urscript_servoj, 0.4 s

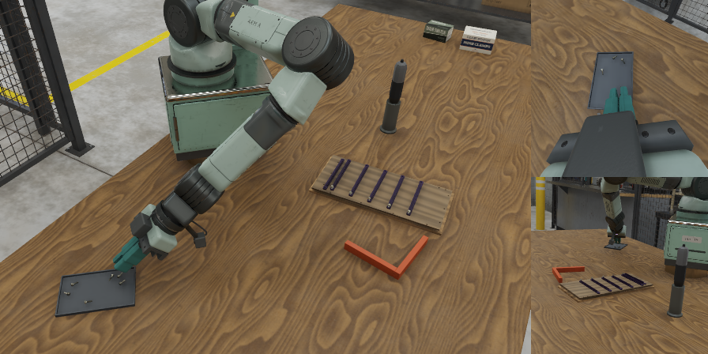R joints -31 80 -47 119 42 -3 55, 385 -261 48, 7 -75 -66, -99 -13 3, 6. Camera 1068 -147 809, -74 19 -65, 24 97 1
servoj([-0.5475, 1.3882, -0.8145, 2.0704, 0.7372, -0.0571, 0.9685])
rq_move(238)

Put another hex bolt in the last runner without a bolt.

servoj([-0.6785, 1.2162, -0.7619, 2.1760, 0.7108, 0.0738, 0.9361])
rq_move(255)
